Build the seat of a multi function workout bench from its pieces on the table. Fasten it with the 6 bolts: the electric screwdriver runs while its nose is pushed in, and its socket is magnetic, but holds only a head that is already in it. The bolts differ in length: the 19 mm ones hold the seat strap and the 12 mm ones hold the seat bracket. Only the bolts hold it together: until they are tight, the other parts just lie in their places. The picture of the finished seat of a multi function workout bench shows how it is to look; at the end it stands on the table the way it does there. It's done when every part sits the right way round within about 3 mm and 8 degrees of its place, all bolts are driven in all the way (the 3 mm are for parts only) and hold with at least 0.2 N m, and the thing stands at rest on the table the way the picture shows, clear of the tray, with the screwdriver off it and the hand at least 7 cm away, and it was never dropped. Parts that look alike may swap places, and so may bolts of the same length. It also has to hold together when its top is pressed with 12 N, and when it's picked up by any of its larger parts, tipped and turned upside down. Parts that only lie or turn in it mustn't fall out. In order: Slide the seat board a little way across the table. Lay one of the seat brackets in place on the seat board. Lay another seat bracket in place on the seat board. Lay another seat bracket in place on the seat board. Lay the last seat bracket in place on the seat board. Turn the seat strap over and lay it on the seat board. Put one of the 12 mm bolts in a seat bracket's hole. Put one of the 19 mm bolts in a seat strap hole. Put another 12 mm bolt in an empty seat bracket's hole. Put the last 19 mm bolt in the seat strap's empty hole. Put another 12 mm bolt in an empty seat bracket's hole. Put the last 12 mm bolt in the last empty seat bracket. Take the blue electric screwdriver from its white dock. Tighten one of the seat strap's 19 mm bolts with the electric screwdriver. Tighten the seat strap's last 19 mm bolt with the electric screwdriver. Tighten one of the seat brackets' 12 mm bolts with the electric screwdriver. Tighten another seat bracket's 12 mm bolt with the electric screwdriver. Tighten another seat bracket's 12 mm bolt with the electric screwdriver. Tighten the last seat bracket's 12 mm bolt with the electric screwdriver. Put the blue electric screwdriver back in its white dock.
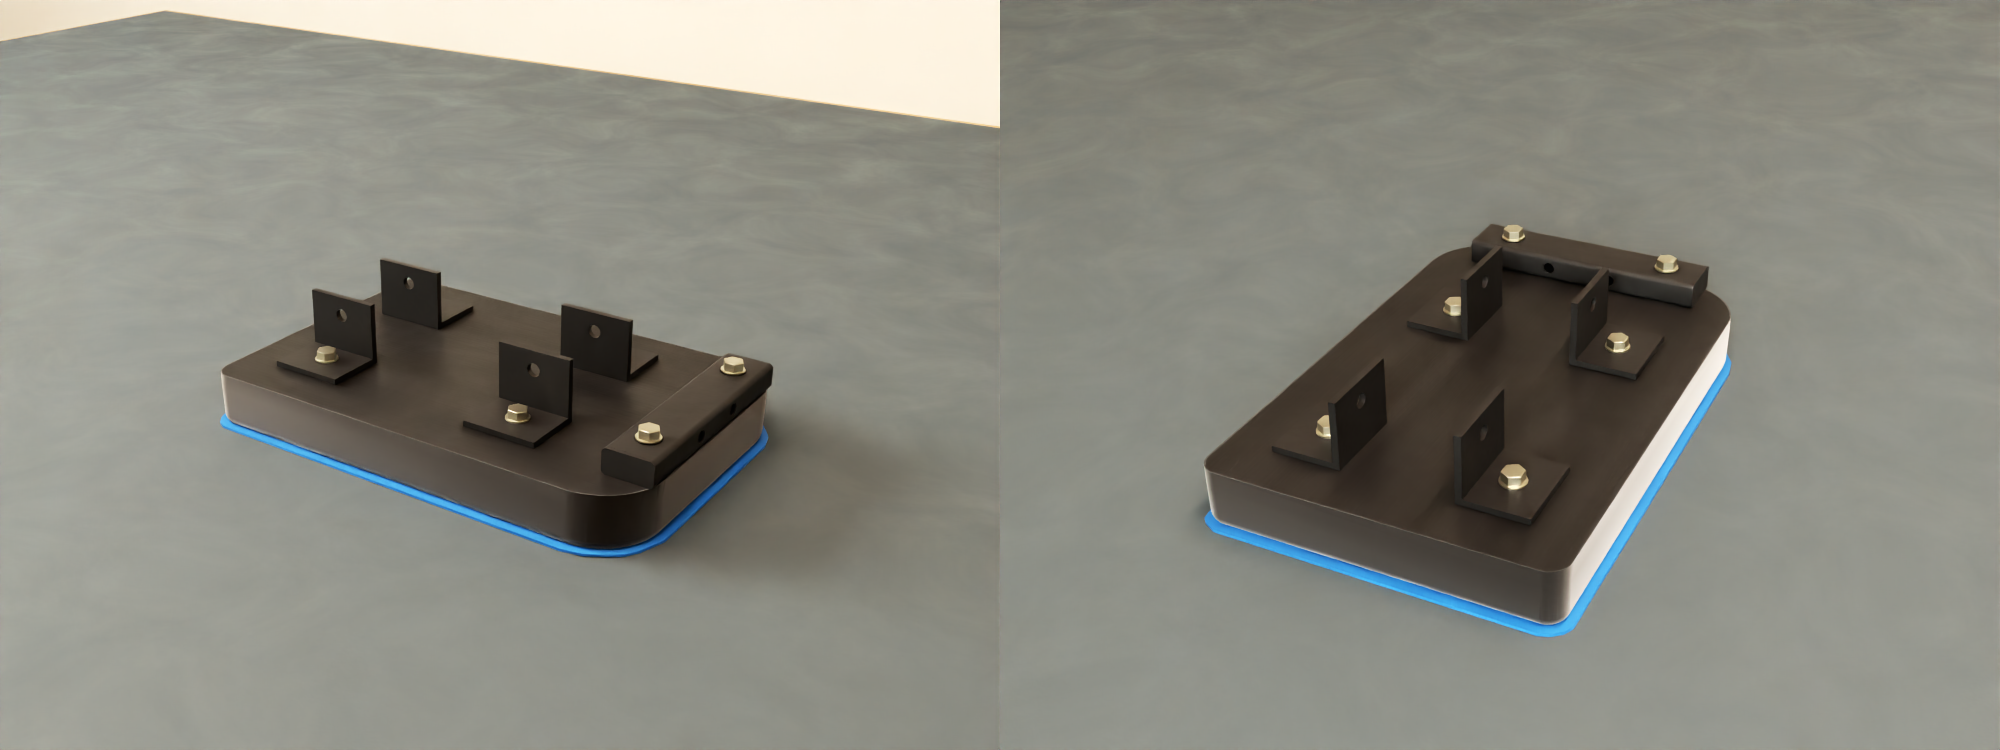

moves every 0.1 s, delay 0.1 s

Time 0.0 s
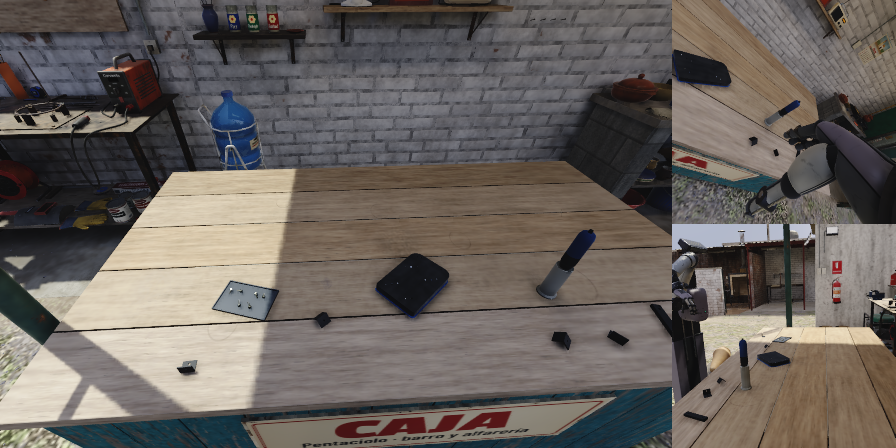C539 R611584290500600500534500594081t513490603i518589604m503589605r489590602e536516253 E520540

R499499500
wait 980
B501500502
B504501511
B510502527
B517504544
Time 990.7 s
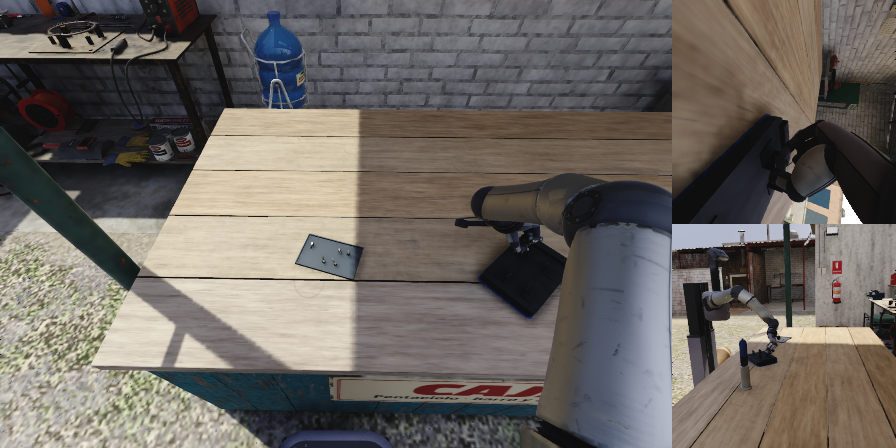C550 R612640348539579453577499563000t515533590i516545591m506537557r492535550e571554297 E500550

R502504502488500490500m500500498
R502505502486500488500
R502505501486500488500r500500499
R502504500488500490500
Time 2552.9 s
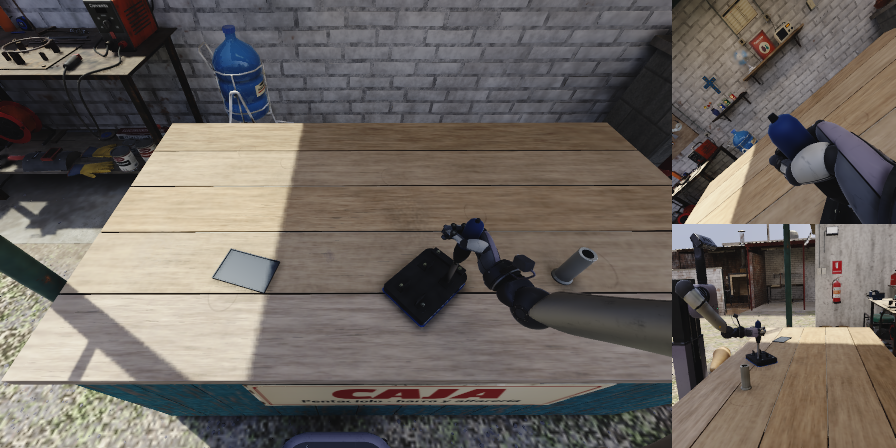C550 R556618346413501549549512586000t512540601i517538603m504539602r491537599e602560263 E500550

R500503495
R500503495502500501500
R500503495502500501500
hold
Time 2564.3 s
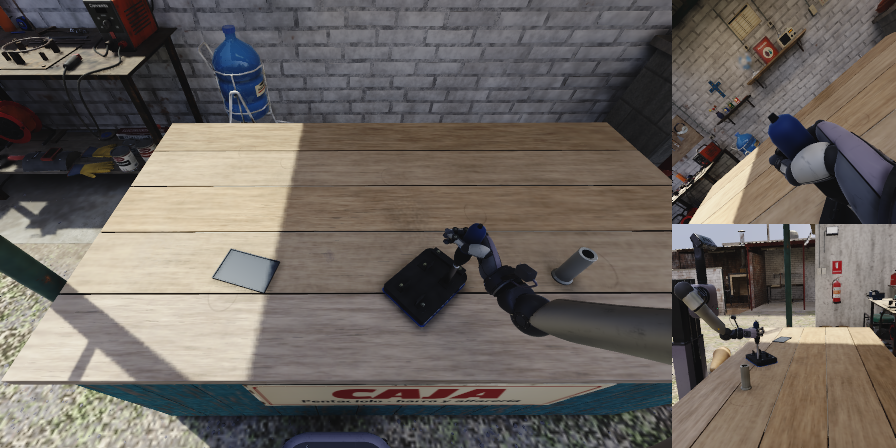C550 R557619344413499549549509587000t512541601i517538603m504539602r490536597e603561262 E500550

R507459500500501500500
R517454502501503500500e493463485
R530454504500505500500e483451495
R539458507500507500500e473446505
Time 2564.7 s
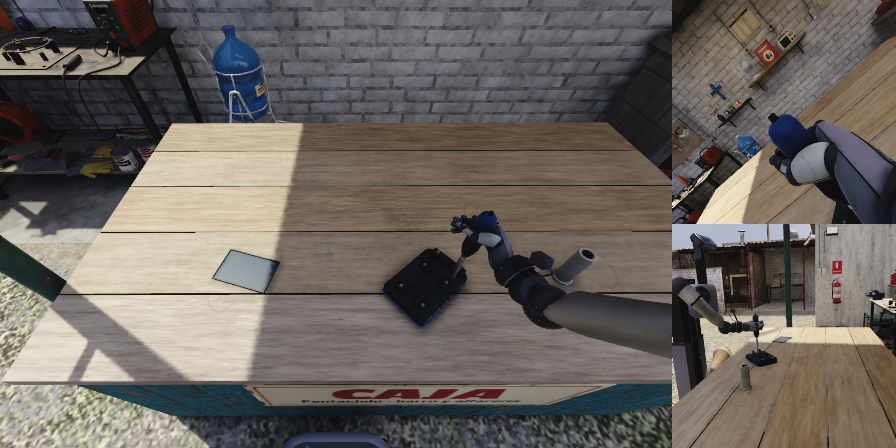C550 R559608344413498550550509586000t512541601i517538603m504539602r490536597e603554256 E500550

R547465507500509499500e468449514
R552473506500511499500e467459520
R556480506500511499500r500500501e471472523
R557486507500511500500
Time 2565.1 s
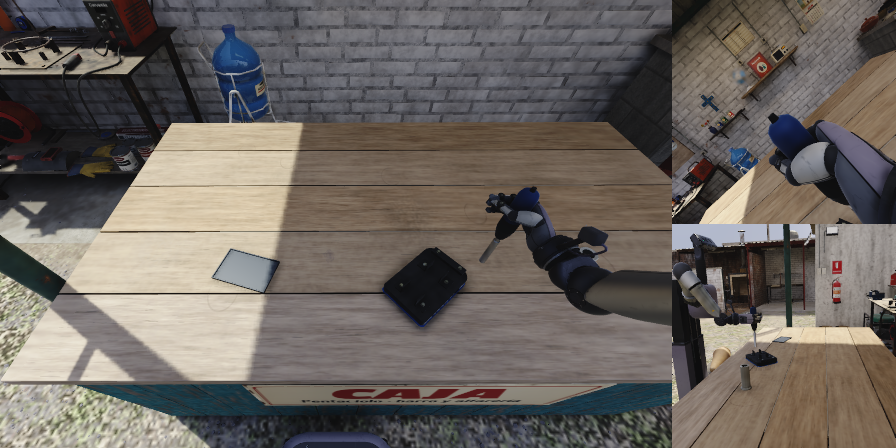C550 R576595347419498559559509581000t512541601i517538603m504539602r490536597e591535261 E500550

R557491507501511500500
R554495506501511500500r501499499
R551499505500510499500r501498499
R548500505500509499500
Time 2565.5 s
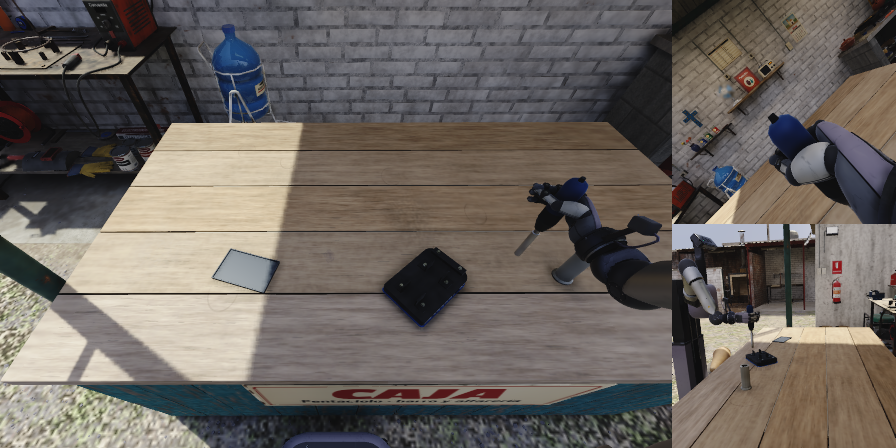C550 R592592350426497567567509574000t512541601i517538603m504539602r490537598e590535262 E500550

R548500505500510499500r500499499
R550501505500511500500
R554501506500511500500
R555502507499511500500
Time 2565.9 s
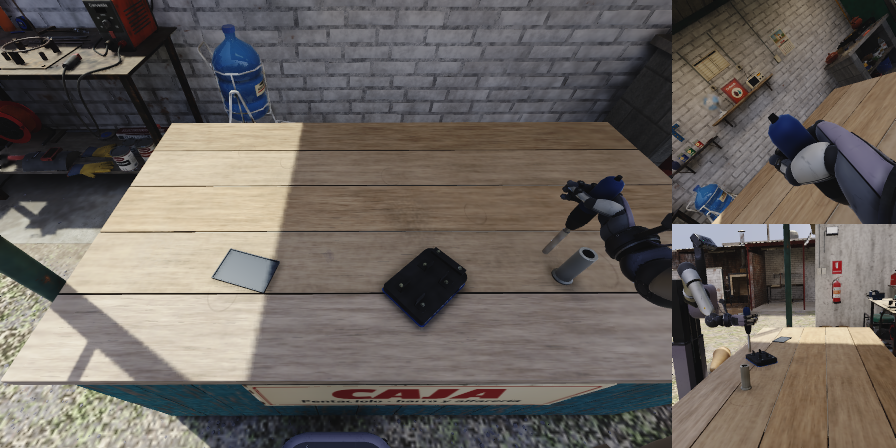C550 R609593352433497575574508566000t512541601i517538603m504539602r491536597e593539263 E500550

R552501506499510500500r500501500
R546501505499510499500
R537500503500508499500
R528500502500506499500
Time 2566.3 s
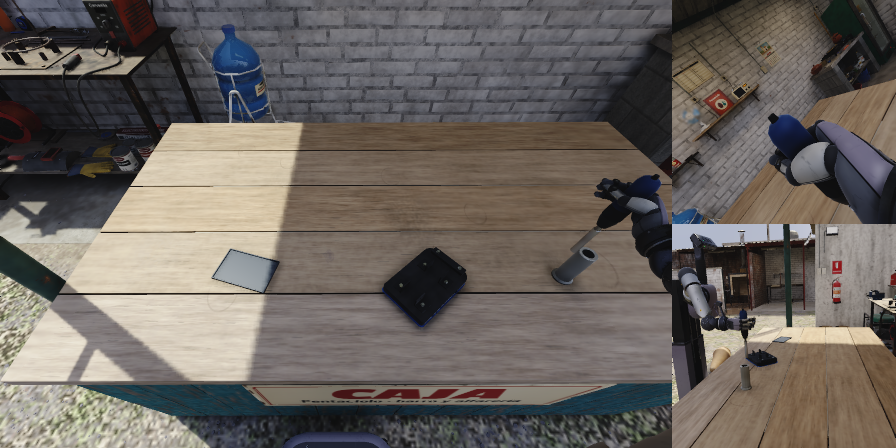C550 R629594355443498582582509557000t512541601i517538603m504539602r491537597e596546265 E500550

R520500502500504500500
R514499502500503500500
R509499501500503500500
R507499499
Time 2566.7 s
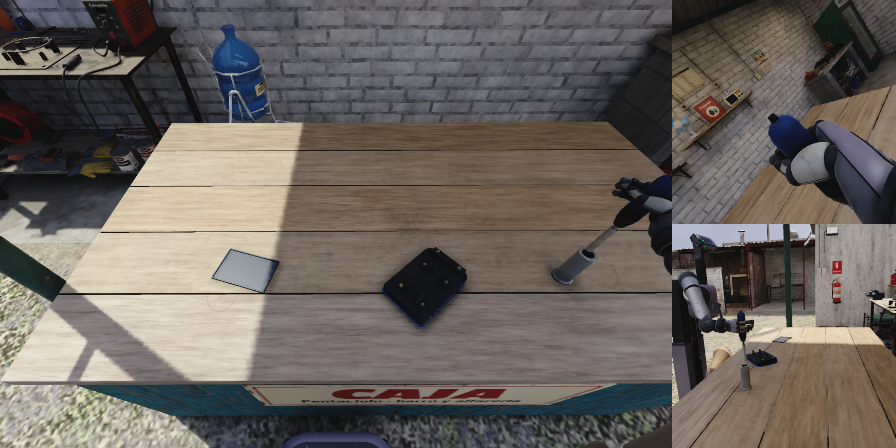C550 R636594356447497585584509553000t512541601i517538603m504539602r491537597e597549266 E500550

R505498499r500501500
R503498499
R501499500499501499500
Ri498477485
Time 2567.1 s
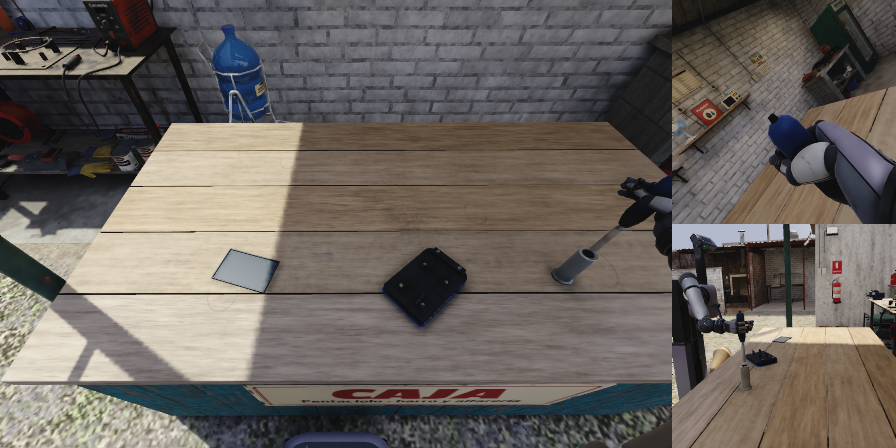C550 R638594356448497586585509552000t512541601i517538603m504539602r491538597e597551266 E500550

hold
hold
R499498499500500500500
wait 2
R498498499
hold
